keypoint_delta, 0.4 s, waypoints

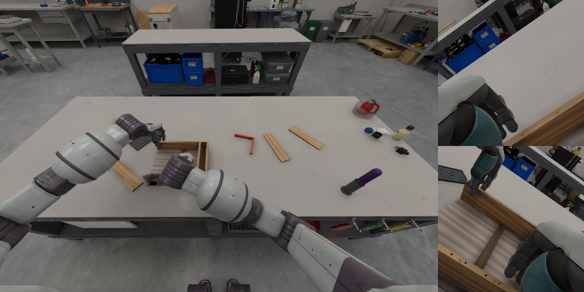R -151 614 343, 0 100 0, -1 0 100, 32, tips 21 32 153, 30 84 155, 5 84 154. L -335 626 557, 0 100 1, 0 1 -100, 30, tips 21 -33 153, 30 -84 155, 5 -83 155. Base. Head 0 50. Camera 703, 0 77 64, 100 0 0

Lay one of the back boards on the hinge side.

R550457508499501490504501510t500495500i500504500m500505500 L496460499499500490499500508t500505500i500495500m500495500 B500500500
